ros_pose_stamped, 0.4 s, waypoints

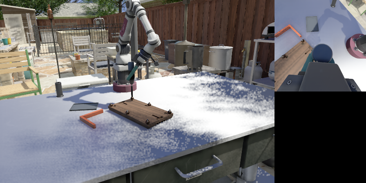R 281 -69 157, -30 -49 -81, -85 52 0, 34. Camera 1343 -471 444, -88 37 -31, 40 92 -3
pose: {position: {x: 0.2815, y: -0.0689, z: 0.1574}, orientation: {x: 0.465, y: -0.831, z: 0.149, w: 0.266}}
gripper: {position: 0.0340}

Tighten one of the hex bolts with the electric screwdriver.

pose: {position: {x: 0.2815, y: -0.0689, z: 0.1524}, orientation: {x: 0.461, y: -0.833, z: 0.149, w: 0.268}}
gripper: {position: 0.0000}
